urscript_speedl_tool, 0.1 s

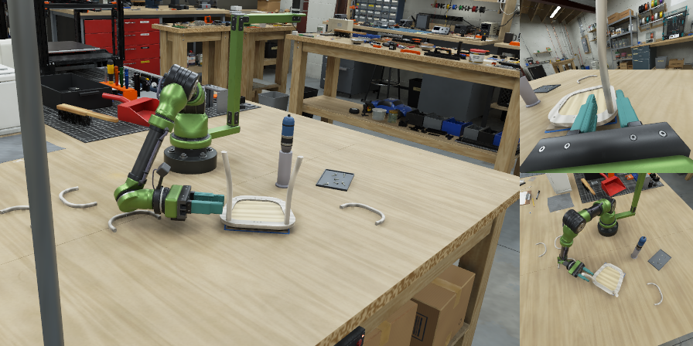R -67 532 1151, 100 1 -2, -2 -1 -100, 36. Camera 596, 2 36 93, 100 -6 0

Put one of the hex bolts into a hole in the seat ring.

speedl(in_tool([0.101, -0.078, -0.009, 0.08, -0.28, -0.39]), a=5)
rq_move(188)
